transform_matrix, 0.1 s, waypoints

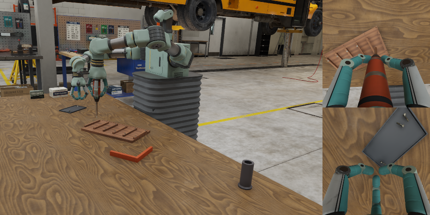R 534 -247 50, 0 8 -100, 68 -73 -6, 14, tips 0 -15 133, 13 8 133, -13 8 132. L 583 202 181, 1 -8 -100, 55 -83 8, 25, tips 0 21 145, 18 -10 145, -18 -10 145. Base. Camera 1074 1505 502, -54 -80 -27, -83 55 4
right matrix: 0.734 0.679 -0.003 0.534 0.677 -0.731 0.084 -0.247 0.055 -0.063 -0.996 0.050; gripper: 0.014; thumb: 0.000 -0.015 0.133; index: 0.013 0.008 0.133; middle: -0.013 0.008 0.132
left matrix: 0.835 0.550 0.013 0.583 0.549 -0.832 -0.083 0.202 -0.035 0.077 -0.996 0.181; gripper: 0.025; thumb: 0.000 0.021 0.145; index: 0.018 -0.010 0.145; middle: -0.018 -0.010 0.145
base: 0.000 0.000 0.000

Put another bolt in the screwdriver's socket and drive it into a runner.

right matrix: 0.755 0.656 -0.002 0.544 0.656 -0.755 0.006 -0.259 0.003 -0.006 -1.000 0.046; index: 0.012 0.007 0.133; middle: -0.013 0.007 0.132
left matrix: 0.861 0.508 0.018 0.596 0.508 -0.861 -0.012 0.223 0.009 0.020 -1.000 0.173; gripper: 0.010; thumb: 0.001 -0.004 0.130; index: -0.019 0.009 0.115; middle: 0.020 0.007 0.115
base: 0.000 -0.001 0.000
